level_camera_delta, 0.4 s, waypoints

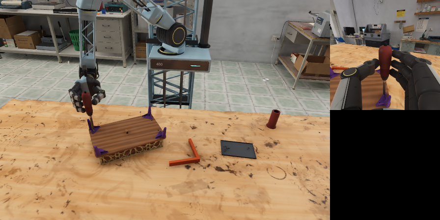R -315 488 779, 27 3 -96, -96 3 -27, 29, tips 0 -27 175, 30 25 177, 0 26 177, -30 24 178. Camera 702, 1 56 83, 100 -2 0

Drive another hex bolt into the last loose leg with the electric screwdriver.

R500503499500500500484t500519493i500489497m500490497r500491497
